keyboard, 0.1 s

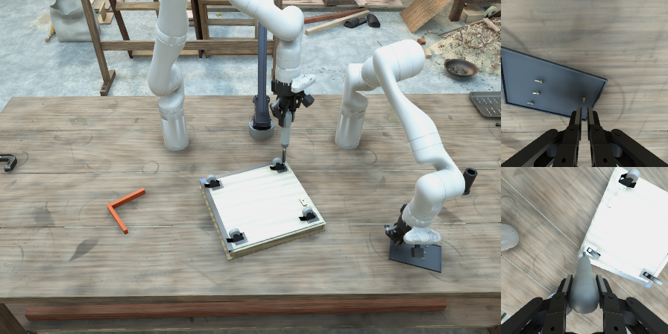R 114 806 1082, 3 100 -3, -72 0 -69, 34. L 440 1004 753, 0 97 24, -100 0 0, 8. Camera 1812, 0 69 73, 100 0 0

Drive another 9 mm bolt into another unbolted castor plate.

R> x10 L> d1 f5 w1
